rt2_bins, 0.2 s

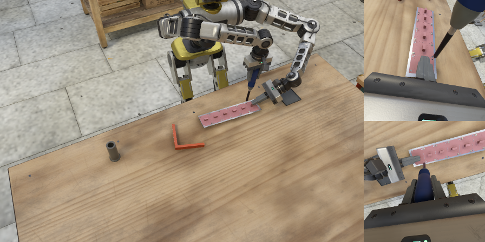R 395 66 951, 0 0 -100, 0 -100 0, 32. L 425 91 798, -7 -84 -54, -100 8 0, 0. Base. Camera 1167 -568 1876, -56 21 -80, 35 94 0

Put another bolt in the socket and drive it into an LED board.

0 128 129 125 128 128 128 255 128 128 128 128 128 128 254 128 128 128
